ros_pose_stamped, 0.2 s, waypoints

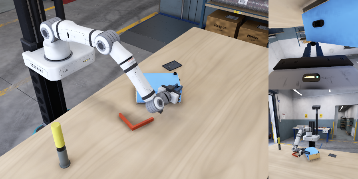R 724 276 113, -5 99 -10, -100 -5 4, 17. Base. Camera 1318 -759 978, -53 60 -60, 75 66 0
pose: {position: {x: 0.7240, y: 0.2762, z: 0.1133}, orientation: {x: -0.526, y: 0.523, z: 0.496, w: 0.451}}
gripper: {position: 0.0169}
base: {forward: 0.0000, left: 0.0000, turn_left: 0.000}

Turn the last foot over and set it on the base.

pose: {position: {x: 0.7236, y: 0.2770, z: 0.1119}, orientation: {x: -0.526, y: 0.523, z: 0.496, w: 0.451}}
gripper: {position: 0.0101}
base: {forward: 0.0002, left: 0.0000, turn_left: 0.000}
